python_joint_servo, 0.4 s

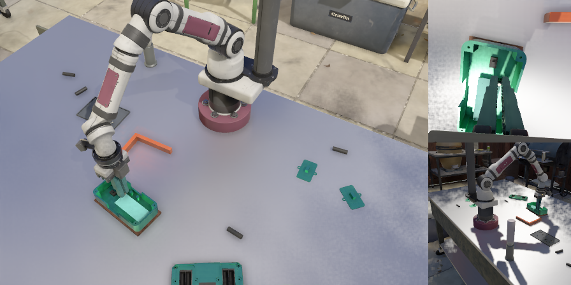R joints 12 45 97 -8 45 -114, 419 -76 36, 0 4 -100, -100 3 0, 6. Camera 783 442 936, -54 -34 -77, -52 86 -1
arm.servo_j([0.202, 0.783, 1.699, -0.136, 0.782, -1.996])
arm.gripper.move(0.006)

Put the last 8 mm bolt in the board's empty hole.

arm.servo_j([0.202, 0.780, 1.700, -0.137, 0.783, -1.996])
arm.gripper.move(0.021)
